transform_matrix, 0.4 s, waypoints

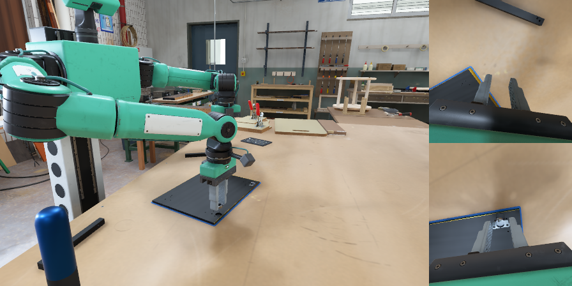R 647 -124 46, 0 -1 -100, -10 -100 1, 32. L 499 251 134, 1 0 -100, 71 71 1, 32. Base. Camera 913 -687 391, -43 86 -28, 90 44 0
right matrix: 0.995 -0.100 0.003 0.647 -0.100 -0.995 -0.006 -0.124 0.004 0.006 -1.000 0.046; gripper: 0.032
left matrix: -0.709 0.705 0.006 0.499 0.705 0.709 0.003 0.251 -0.002 0.006 -1.000 0.134; gripper: 0.032
base: 0.000 0.000 0.000

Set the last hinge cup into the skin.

right matrix: 0.995 -0.099 0.004 0.646 -0.099 -0.995 -0.003 -0.124 0.004 0.003 -1.000 0.044; gripper: 0.001
left matrix: -0.708 0.706 0.003 0.498 0.706 0.708 0.002 0.251 -0.001 0.004 -1.000 0.134
